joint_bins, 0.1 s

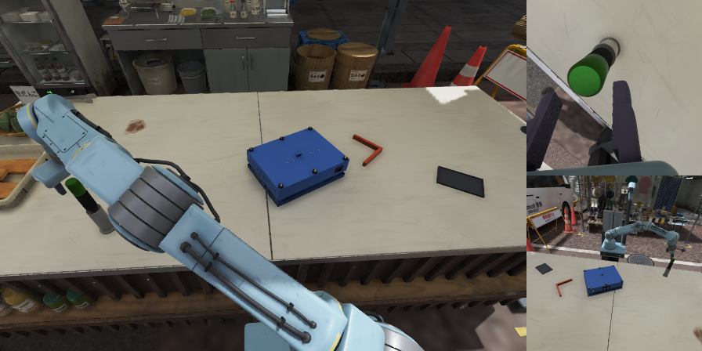R joints -63 57 -25 41 4 78 143, 489 614 222, 18 29 -94, 87 -49 1, 48. Torso joints 451. Base. Camera 20 180 679, 69 -4 -72, -6 -100 0

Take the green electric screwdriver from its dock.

128 130 129 128 129 125 129 172 128 128 128 128
